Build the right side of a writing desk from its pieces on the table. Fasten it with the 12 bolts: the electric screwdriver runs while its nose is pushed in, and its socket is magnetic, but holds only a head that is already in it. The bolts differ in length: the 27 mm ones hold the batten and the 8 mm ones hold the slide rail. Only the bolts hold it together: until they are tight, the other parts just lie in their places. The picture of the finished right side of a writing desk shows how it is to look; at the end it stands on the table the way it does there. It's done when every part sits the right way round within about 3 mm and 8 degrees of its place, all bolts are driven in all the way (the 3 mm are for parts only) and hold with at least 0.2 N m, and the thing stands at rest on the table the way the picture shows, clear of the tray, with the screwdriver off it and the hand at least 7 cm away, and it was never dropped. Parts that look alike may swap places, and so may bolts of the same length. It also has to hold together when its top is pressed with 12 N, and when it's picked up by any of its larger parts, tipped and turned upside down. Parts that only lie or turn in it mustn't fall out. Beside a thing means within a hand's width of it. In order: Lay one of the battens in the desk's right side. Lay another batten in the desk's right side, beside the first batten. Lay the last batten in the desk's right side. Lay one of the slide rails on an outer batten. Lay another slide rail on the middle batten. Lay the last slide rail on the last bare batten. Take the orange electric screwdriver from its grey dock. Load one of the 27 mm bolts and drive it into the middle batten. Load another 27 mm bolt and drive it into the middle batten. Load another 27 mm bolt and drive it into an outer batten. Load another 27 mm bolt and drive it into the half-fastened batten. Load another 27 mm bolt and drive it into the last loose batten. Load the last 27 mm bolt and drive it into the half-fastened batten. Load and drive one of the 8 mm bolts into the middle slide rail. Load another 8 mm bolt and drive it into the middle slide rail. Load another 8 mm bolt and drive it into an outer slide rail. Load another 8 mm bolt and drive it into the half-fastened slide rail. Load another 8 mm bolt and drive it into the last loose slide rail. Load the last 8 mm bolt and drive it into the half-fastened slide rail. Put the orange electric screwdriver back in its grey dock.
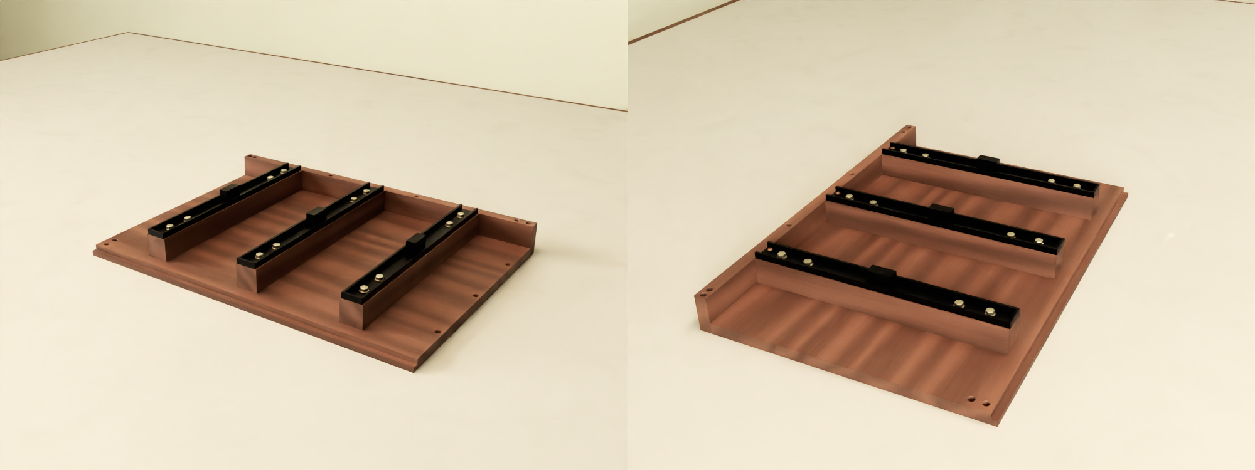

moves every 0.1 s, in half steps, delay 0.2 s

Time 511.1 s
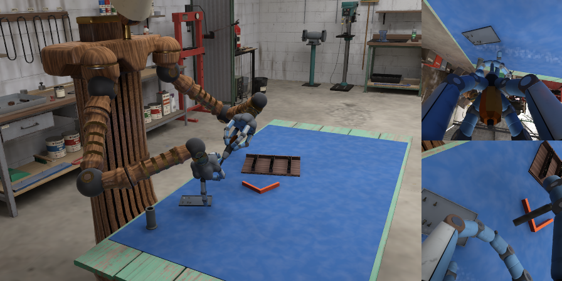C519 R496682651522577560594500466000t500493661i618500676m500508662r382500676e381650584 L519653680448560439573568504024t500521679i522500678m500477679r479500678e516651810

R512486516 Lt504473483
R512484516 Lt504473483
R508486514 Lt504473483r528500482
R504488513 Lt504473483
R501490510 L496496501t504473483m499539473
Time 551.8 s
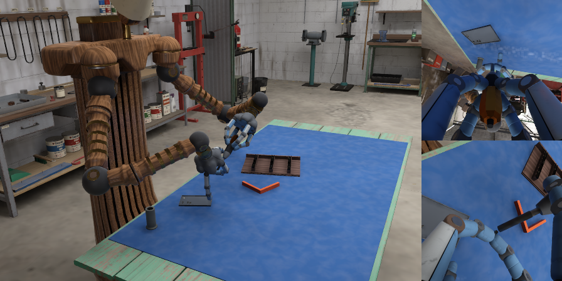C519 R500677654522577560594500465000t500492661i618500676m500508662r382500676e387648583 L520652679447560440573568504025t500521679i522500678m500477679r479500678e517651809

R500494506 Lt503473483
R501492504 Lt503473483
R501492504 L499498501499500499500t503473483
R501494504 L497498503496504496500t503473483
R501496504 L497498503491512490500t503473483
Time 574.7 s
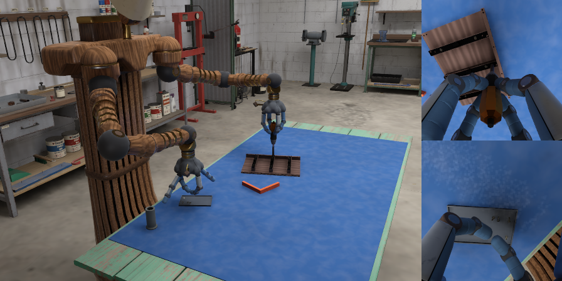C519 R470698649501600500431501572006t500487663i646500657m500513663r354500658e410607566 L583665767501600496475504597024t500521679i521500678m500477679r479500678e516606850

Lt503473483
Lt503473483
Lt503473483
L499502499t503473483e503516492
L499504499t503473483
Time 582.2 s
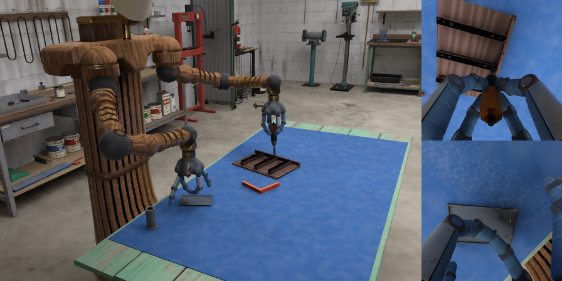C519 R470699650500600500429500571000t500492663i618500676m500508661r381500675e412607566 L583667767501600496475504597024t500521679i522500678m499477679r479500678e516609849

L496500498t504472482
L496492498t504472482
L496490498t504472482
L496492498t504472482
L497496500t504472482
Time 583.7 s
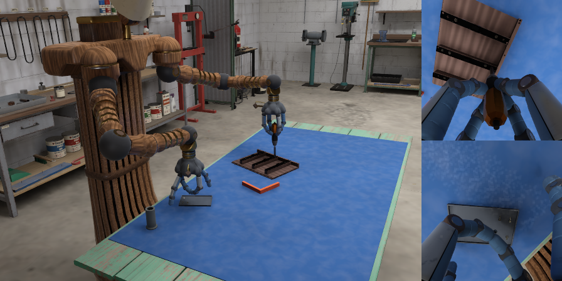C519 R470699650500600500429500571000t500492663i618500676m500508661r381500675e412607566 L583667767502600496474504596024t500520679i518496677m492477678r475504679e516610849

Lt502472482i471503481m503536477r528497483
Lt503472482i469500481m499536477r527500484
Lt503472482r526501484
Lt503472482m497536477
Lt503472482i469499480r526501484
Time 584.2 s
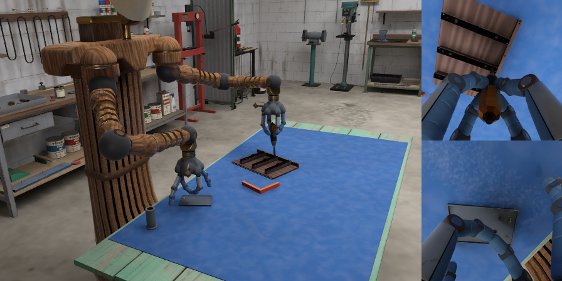C519 R470699650500600500429500571000t500492663i618500676m500508661r381500675e412607566 L583667767501600496475505597024t500521679i523502679m504477679r480498677e516610849

Lt503472482r526502484
Lt503472482i468499480
L499502501t503472482
L502498509494500505500t503472482i468499480m498536477
L506494516488500508500t503472482
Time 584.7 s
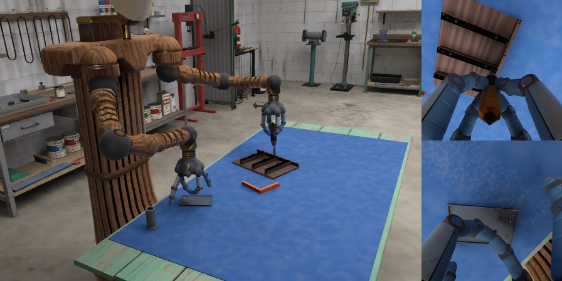C519 R470699650500600500429500571000t500492663i618500676m500508661r381500675e412607566 L583667767501600496475505597024t500521679i523502678m502477679r480498678e516610849

L504494513t503472482i468499479m498536477r526502484
L497492503500500500500t503472482i467499478
L492490488507500496500t503472482
L488486481513500493500t503472482
L489482485t503472482
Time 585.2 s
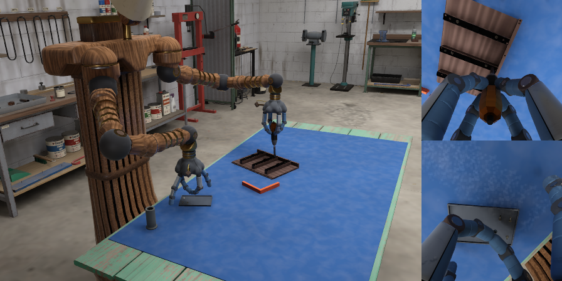C519 R471699650500600500429500571000t500492663i618500676m500508661r381500675e412607566 L584666768498600491475508596025t500521679i522501678m501477679r479499678e514611851

L494478497504500499500t503472482e512480495
L499474501t503472482m500537476
L500470500t503472482
L499480499t503472482
Lt503472482i468501479r528500483
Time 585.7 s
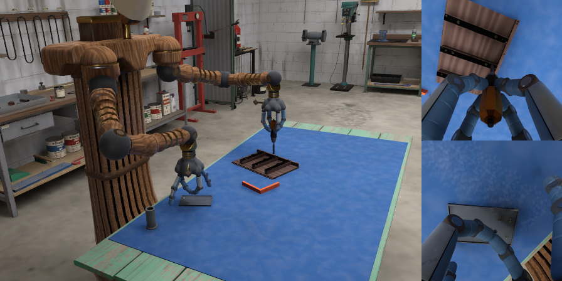C519 R470698650500600500429500571000t500492663i618500676m500508661r381500675e412607566 L583662766501600496475504597025t500520679i521500678m499476679r478500678e517606849

Lt503472482
Lt503472482
Lt503472482m501537476
Lt503472482
Lt503472482
Lt503472482
Lt503472482
Lt503472482m502537476r528499483
Lt503472482
Lt503472482
Lt503472482
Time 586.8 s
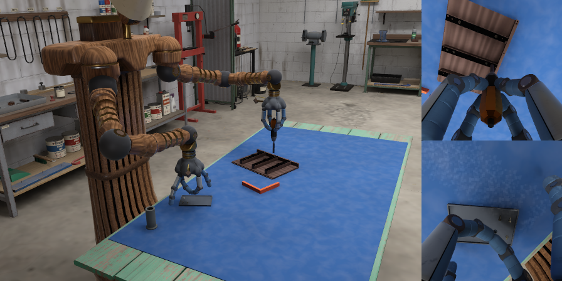C519 R470699650500600500429500571000t500492663i618500676m500508661r381500675e412607566 L583660766501600496475504597025t500520679i521500678m499476679r478500679e517606849

Lt503472482i468501480
Lt503472482
Lt503472482
Lt503472482m501537475
Lt503472482
Lt503472482
Lt503472482
Lt503472482
Lt503472482
Lt503472482
Lt503472482
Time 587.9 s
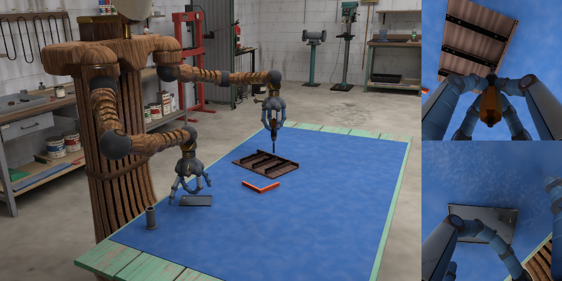C519 R470699650500600500429500571000t500492663i618500676m500508661r381500675e412607566 L583660766501600496475504597025t500520679i521500678m500476679r478499678e517606849

Lt503472482
Lt503472482
Lt503472482
Lt503472482
Lt503472482
Lt503472482
Lt503472482
Lt503472482i469501480
Lt503472482
Lt503472482
Lt503472482
Lt503472482
Lt503472482
Lt503472482
Lt503472482
Lt503472482r528499482
Lt503472482
Lt503472482
Lt503473483
Lt503473483
Lt503472483
R500490500 Lt503472482
R506476500 Lt503473482
R513460502504512499500 L497486500t503473482
R520444504509532498500 L496472498t503473482
R521450502514552498500 L489452485496506501500t503473482m501538474
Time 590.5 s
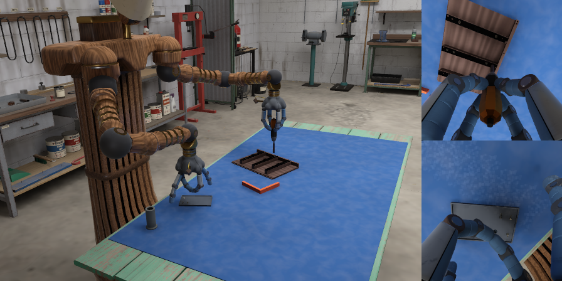C519 R472695650500600500430500572000t500492663i618500676m500508661r381500675e412606566 L583660766501600496475504597025t500520679i521500678m500476679r478499678e517606849

R520472501518568499500 L479438468491516505500t503473482e519466491
R520488498521576499500 L464446446487530509500t503473482e523448492
R520494498523578501500 L449466427481542512500t503473482e522472485
R519496497524576505500 L440482420475548512500t503473482
R520494498524574508500 L438490418471550513500t503473482
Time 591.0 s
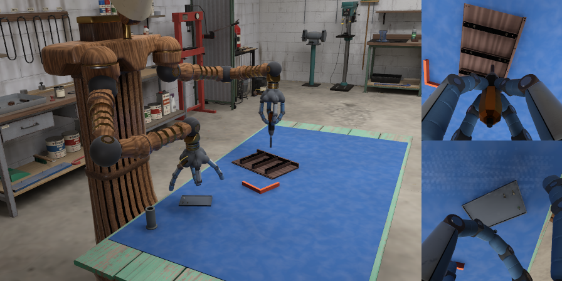C519 R478686651505599513475489596000t500492663i618500676m500508661r381500675e403612566 L578649759496599491487509599024t500520679i521500678m500476679r478499678e520598849

R521494499525574512500e464552517 L440494420470548512500t503473482e513544469
R520496498526574514500 L438492418467548509500t503473482r528500482
R517496498528572515500 L437490414464548506500t503473482e511552465
R517496498528572518500 L440490414465546503500t503473483
R520494498529570522500e478546526 L443490411463544501500t503473483
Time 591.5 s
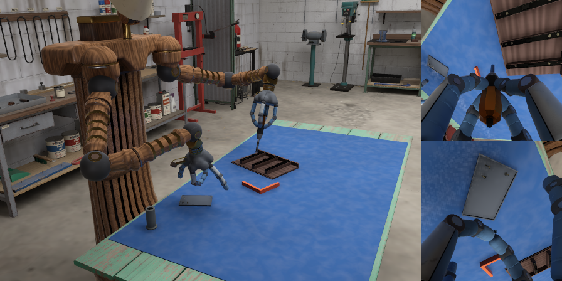C519 R485685651512594532553467578000t500492663i618500676m500508661r381500675e391628570 L560646734476592469534538586024t500520679i521500678m500476679r478499678e523607842

R523496498530570524500 L444494410462542503500t503473483
R521496499532568525500 L446498409459540500500t503473483e505564446
R518496499531566528500 L444500410458538498500t503473483
R517496498531564531500e489536526 L443498414458536495500t503473483e495566447
R517496501533562532500 L442498420459532494500t503473483
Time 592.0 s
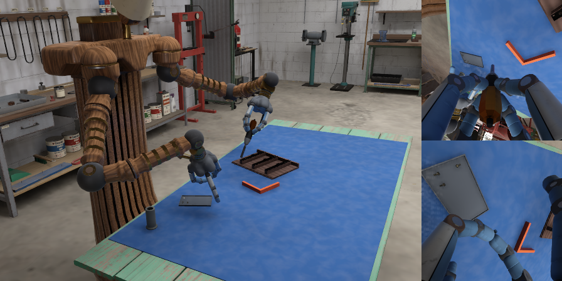C519 R491683651517587547593469523000t500492663i618500676m500508661r381500675e384642578 L546644711460579454560561552024t500520679i521500678m500476679r478499678e525622830

R514496501529550528500 L441502427463526496500t503473483
R511496500520534519500 L442510434472518496500t503473483e486552458
R506496500511520509500 L446518444480512496500t503473483i469500481e482552460
L448524455487506498500t503473483
R497500503500500500500 L456524467494502500500t503473483
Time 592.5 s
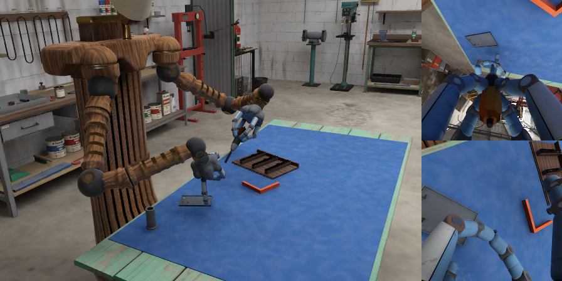C519 R496682651522577560594499466000t500492663i618500676m500508661r381500675e381651585 L528646687448562441573568508024t500520679i521500678m500476679r479499678e523639816

L468518480t503473483r528501483
L482510489t503473483
Lt503473483
L497498503t503473483
Lt503473483
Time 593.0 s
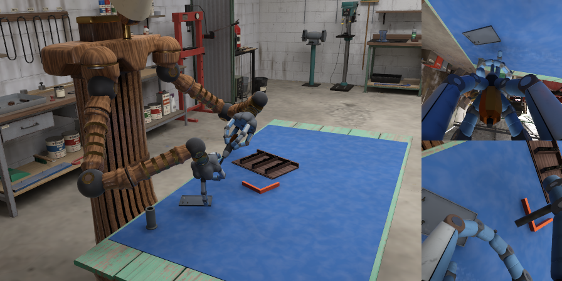C519 R496682651523577560594500465000t500492663i618500676m500508661r381500675e381652585 L520651680447560440573568504024t500520679i521500678m500476679r479499678e519648811

Lt503473483
Lt503473483
Lt503473483
Lt503473483r529501482
Lt503473483
Lt503473483i469499480m500539473
Lt503473483
Lt503473483
Lt503473483i470500481
Lt503473483
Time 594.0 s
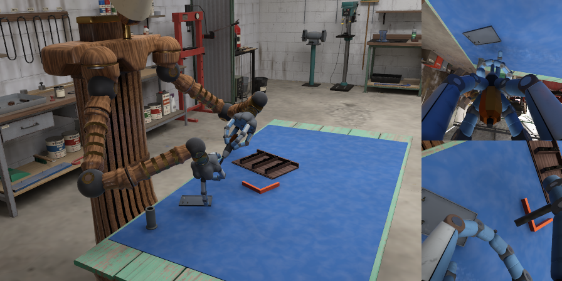C519 R496682651523577560594500465000t500492663i618500676m500508661r381500675e381652585 L520651680447560440573568504024t500520679i521500678m500476679r478499678e518648811

Lt503473483
Lt503473483
Lt503473483
Lt503473483
Lt503473483
Lt503473483
Lt503473483
Lt503473483
Lt503473483
Lt503473483i470499481
Lt503473483
R503492506 Lt503474483
R507484510 Lt503474483
R509478513 Lt503474483
R512478513 Lt503474483
R511482512 Lt503474483
R507488507 Lt503474483
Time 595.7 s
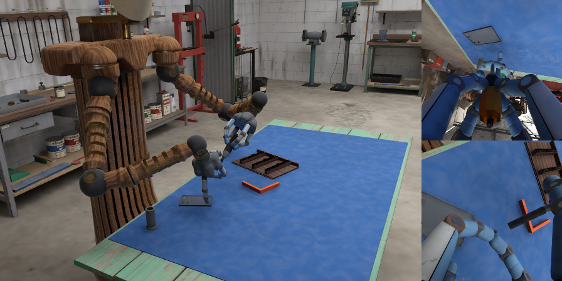C519 R497680653522577560594500465000t500492663i618500676m500508661r381500675e384651585 L520651680447560440573568504024t500520679i521500678m500476679r478500678e518648811

R503492506 Lt503474484
Lt503474484
R497496500 Lt503474484
Lt503474484
Lt503474484r529500482
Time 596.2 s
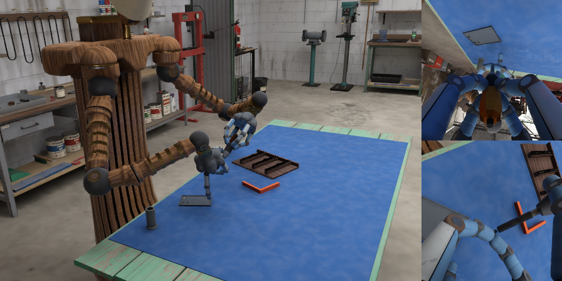C519 R500677655522577560594500465000t500492663i618500676m500508661r381500675e387650584 L520651680447560440573568504024t500520679i521500678m500476679r478500678e518648811

Lt503474483
Lt503474483
R500498503 Lt503474483
R500496506 Lt503474483
R500494506 Lt503474483
R500494506 Lt503474483
R500494506 L499498501499502499500t503474483
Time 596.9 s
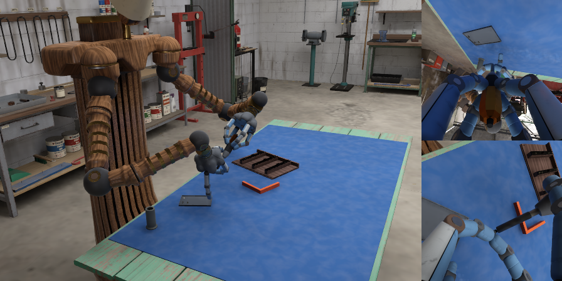C519 R500676655522577560594500465000t500492663i618500676m500508661r381500675e387650584 L520651680447560440573568504024t500520679i521500678m500476679r478499678e518648811

L499498499496506496500t503474483
R500498503 L499496499489514488500t503474483
R501498504 L497498500480524475500t503474483
L496498498472534466500t503474484m500539472
R498498504 L496498498469538463500t503474484
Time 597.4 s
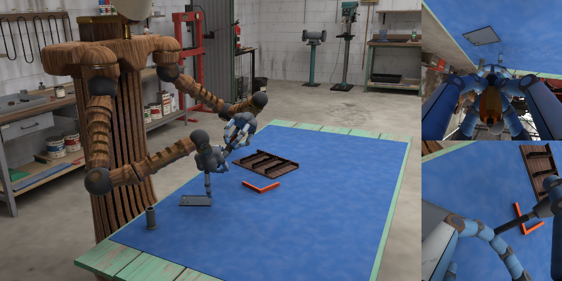C519 R500676656522577560594500465000t500492663i618500676m500508661r381500675e388650584 L520651680447560441575566500024t500520679i521500678m500476679r479499678e519648810

R498500504 L496498496469538463500t503474484i470500481e506500489
Re504496496 L494498497469540461500t503474484
L496500498480526475500t503474484
L497500500504494507500t503474484
L496500501523470531500t503474484
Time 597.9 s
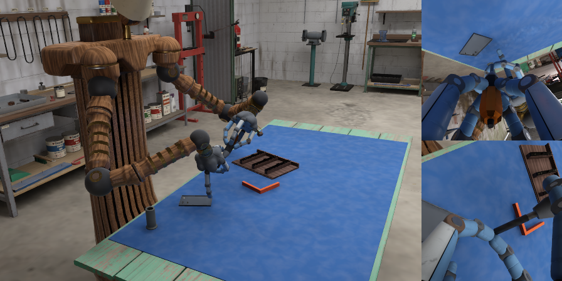C519 R500676656522577560594500465000t500492663i618500676m500508661r381500675e389649584 L520651680447562442584528454024t500520679i521500678m500476679r478499678e519649808

L496500501531460539500t503474484
R499496501 L497500500522472526500t503474484
L497500500499500499500t503474484
L496498498481524477500t503474484e506496495
R498498504 L496498498470538465500t503474484
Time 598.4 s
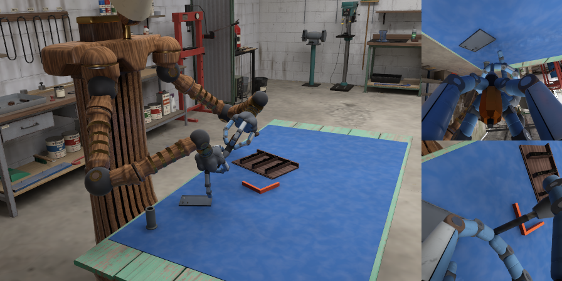C519 R500676656523577560594500465000t500492663i618500676m500508662r381500675e389649584 L520651680447561441584550477024t500520679i521500678m500476679r478499678e518649809

L496498498468542459500t503474484
L496498498468540459500t503474484
R500498503t500504497 L496496498468540462500t503474484e502500493
L496496498469540463500t503474484
R500500503 L496498498474532469500t503474484i471499482
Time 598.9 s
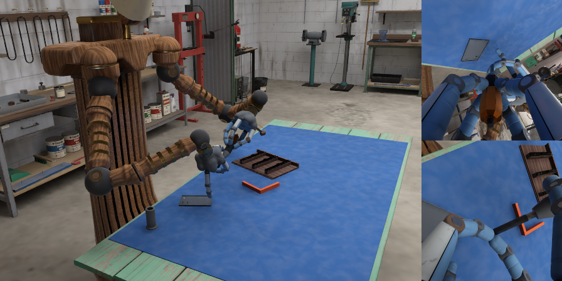C519 R500676657522577560594500465000t500492663i618500676m499508661r381500675e389649584 L520651680448563442582517445024t500520679i521500678m500476679r479499678e518650807

L496498498486516485500t503474484
Lt503474484
Lt503474484
Lt503474484
Lt503474484
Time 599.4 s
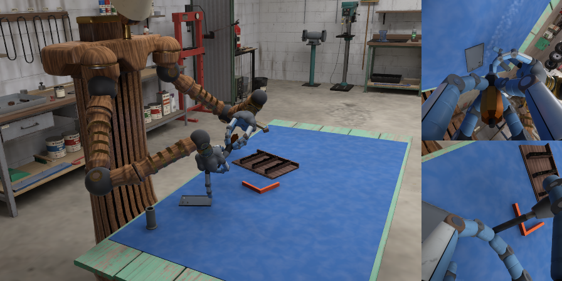C519 R501676657522577560594500465000t500492663i618500676m500507661r381500675e389649584 L520651680448564443564485425024t500520679i521500678m500476679r478499678e519650806

Lt503474484
Lt503474484
Lt503474484
R497498500 Lt503474484
R496500498 Lt503474484
R494502497 Lt503474484
R493506495 Lt503474484
R489512491 Lt503474484
R482518484 Lt503474483
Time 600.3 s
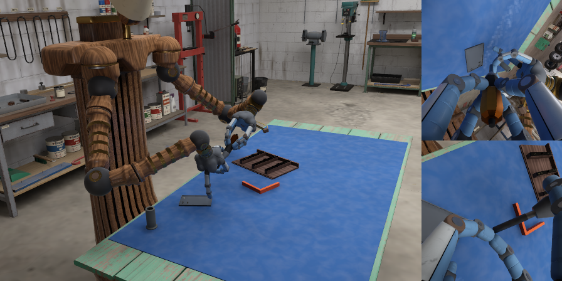C519 R500676656523577560594500465000t500492663i618500676m500508661r381500675e388649584 L520651679448564443565485425024t500520679i521500678m500476679r478500678e518650806

R480522481 Lt503474483
R482522484 Lt503474484
R488516487 Lt503474484
Lt503474484
R497500500 Lt503474483
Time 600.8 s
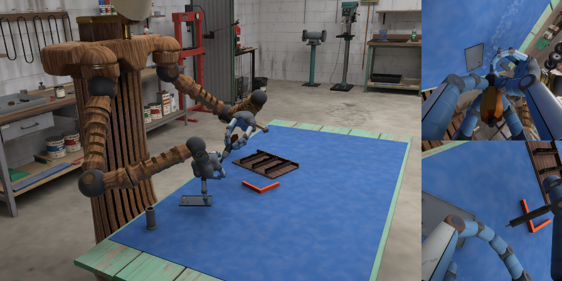C519 R496682652523577560594499465000t500492663i618500676m500508661r381500675e382652585 L519651679448564443565485425024t500520679i521500678m500476679r478500678e518650806

Lt503474483
Lt503474484
Lt503474484
Lt503474484
Lt503474484
Lt503474484r530500481
Lt503474484
Lt503474484
Lt503474484
Lt503474484
Lt503474484
Lt503474484
Lt503474484
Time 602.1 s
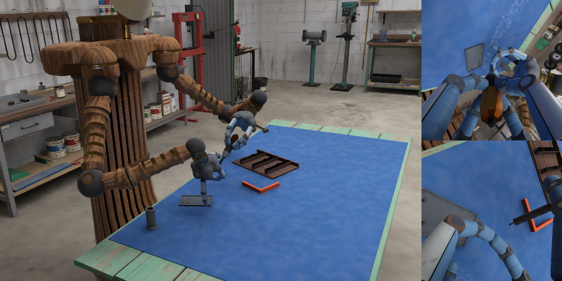C519 R496683651523577560594500465000t500492663i618500676m500508661r381500675e381652585 L520651679448564443565485425024t500520679i521500678m500476679r478500678e518650806

Lt503474484m499540472
R492496494t500501498i506500497m500499498r495500498 L505490509t503474484
R481494485499500501500t500500499i516500491m501500500r486500492 L516482518500498500500t503474484
R460496477486496502500t500496500i517500490m500504501r479500487 L527472535510490505500t503474484e516470520
R439500475472492505500t500496501i519500487m500505502r481500487 L535466552524480511500t503474484
R431508484460488507500t500497500i514500489r485500489 L531472566535464517500t503474484
R435518500451484509500i510500492e524442456 L517484571546452523500t503474484e514454550
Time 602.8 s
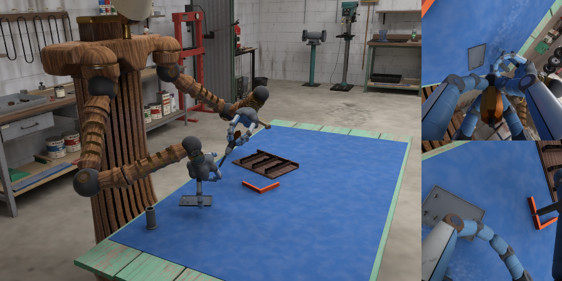C519 R491682648521580557594499466000t500490663i631500669m500509662r369500668e378650584 L523648683449565443567488427024t500521679i521500678m500476679r478500678e520647809

R437524509447480513500 L510492573550446525500t503474484
R437526509448480515500 L513496570550444522500t503474484
R443538506454482515500 L513496570549442520500t503474484
R450550505461484514500 L510494570546438517500t503474484e504446548
R467548503476490509500 L508494571545436516500t503474484
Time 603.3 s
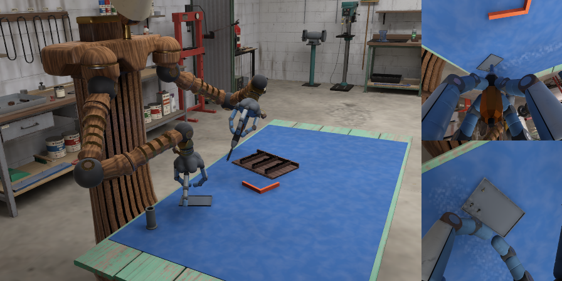C519 R471689646506599515599496484006t500487663i646500657m500513663r354500657e383636574 L530645705461580454592531475024t500521679i521500678m499477679r478500678e523635823

R484538504 L507494572542436513500t503474484i472500483
R496522501 L504494570541434512500t503474484e495450545
L503492565539432510500t503474484
L504494567535430508500t503474484m500539472
L507496570532428506500t503474484r530499481e486454543
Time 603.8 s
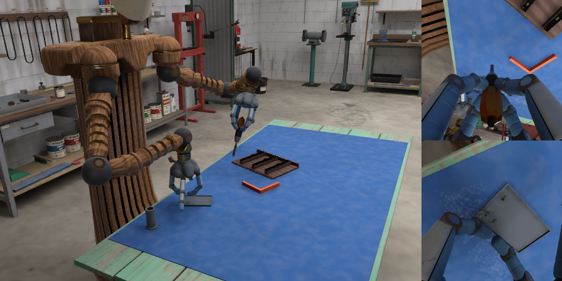C519 R466699646500600500600500490006t500487663i646500657m500513663r354500657e391635574 L533645725474591468579539547024t500521679i521500678m499477679r478500678e521621837

L509494568531428501500t503474484
L509494565530428500500t503474484
L509494565528426498500t503474484
L509496565526426495500t503474484e482460533
L506510560520432492500t503474484e477436540
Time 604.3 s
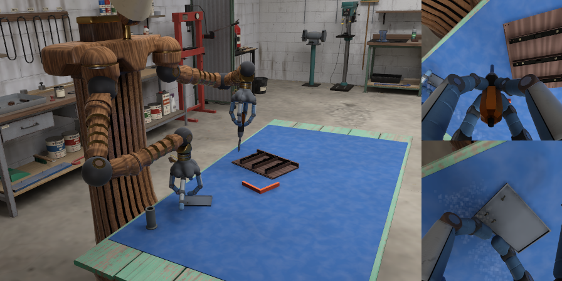C519 R466699646500600500600500490006t500487663i646500657m500513663r354500657e391635574 L536644744489598484525518595024t500520679i521500678m500476679r478500678e516609849

L504530551516442494500t503474484e477410546
L501536534510464496500t503474484e485436528
L498530513503486497500t503474484
L497516503t503474484
L497504500500500500500t503474484
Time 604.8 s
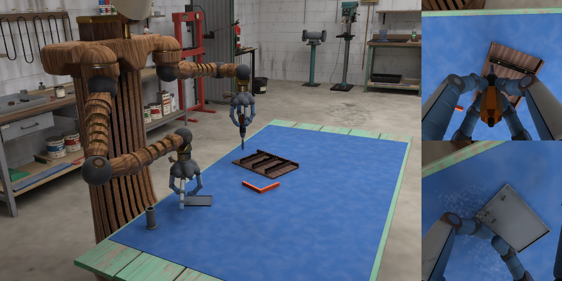C519 R466699646500600500600500490006t500487663i646500657m500513663r354500657e391634574 L539651758499600496475503597024t500520679i521500678m500476679r478500678e510593859

Lt503474484
Lt503474484
Lt503474484
Lt503474484
Lt503474484
Lt503474484
Lt502474484
Lt502474484
Lt502474484m500540472
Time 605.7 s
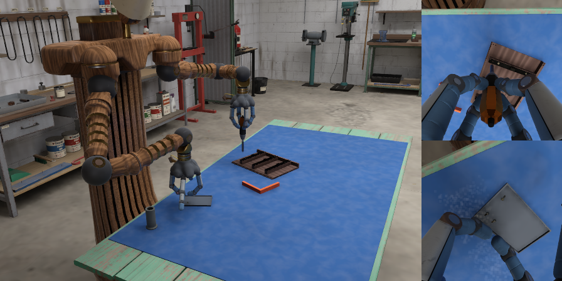C519 R466699646500600500600500490006t500487663i646500657m500513663r354500657e391634574 L539653758499600496475504597024t500520679i521500678m500477679r478500678e509595860

Lt502474484
Lt502474484
Lt502474484
Lt502474484
Lt502474484
Lt502474484
L497498500t502474484
L497508500t502474484
L500520500t502474484
L499532501t502474484
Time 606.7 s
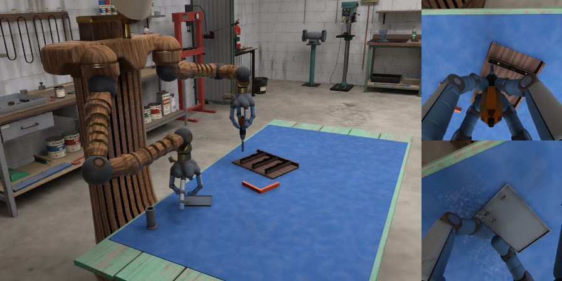C519 R466699646500600500600500490006t500487663i646500657m500513663r354500657e391634574 L539653758499600496475504597024t500521679i521500678m500477679r478499678e509595860

L497538503t502474484e497516500
L497530503t502474484
L497516500t502474484
L496504498t502474484
Lt502474484
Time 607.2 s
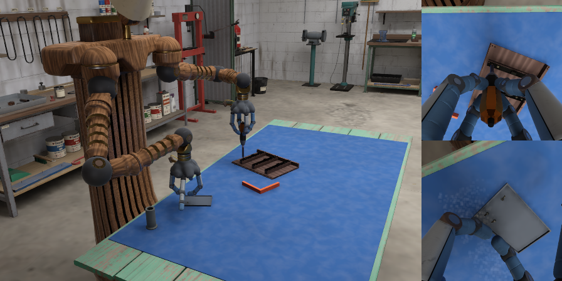C519 R466699646500600500600500490006t500487663i646500657m500513663r354500657e391635574 L539663759499600496475503597024t500521679i521500678m500477679r478499678e507599860

L497496500t502474484
Lt502474484
Lt502474484
Lt502474484
Lt502474484
L499496499t502474484
L500498500t502474484
L499500499t502474484
L499500499t502474484
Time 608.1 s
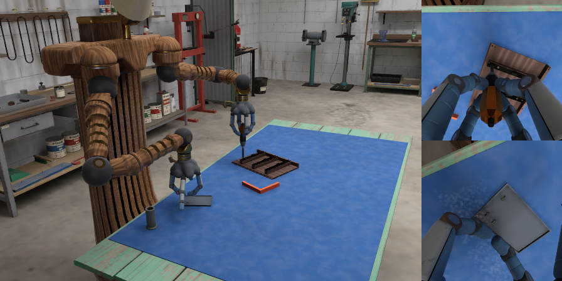C519 R466699646500600500600500490006t500487663i646500657m500513663r354500657e391635574 L539664759499600496475504597024t500521679i521500678m500477679r478499678e507600860

L497500497t502474484
L496500498t502474484
L497500500t502474484
L497500500t502474484
L497500500t502474484
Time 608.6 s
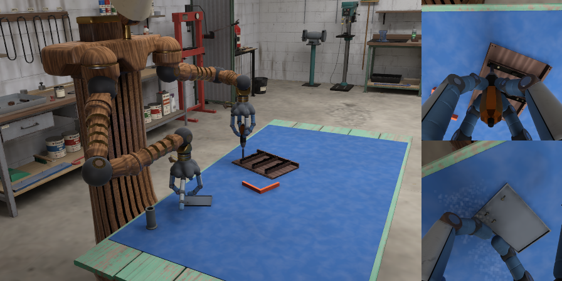C519 R466699646500600500600500490006t500487663i646500657m500513663r354500657e391635574 L539665758499600496475504597024t500520679i521500678m500476679r478499678e507601860

Lt502474484i473499484
Lt502474484
Lt502474484
Lt502474484
Lt502474484
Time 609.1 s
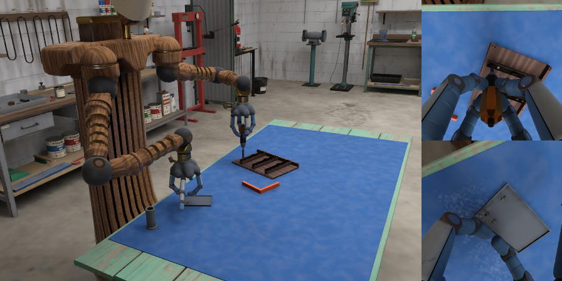C519 R466699646500600500600500490006t500487663i646500657m500513663r354500657e391635574 L539665758499600496475504597024t500520679i521500678m500476679r479499678e507601860

Lt502474484
L497500500t502474484
L497502500t502474484
Lt502474484
L499502499t502474484
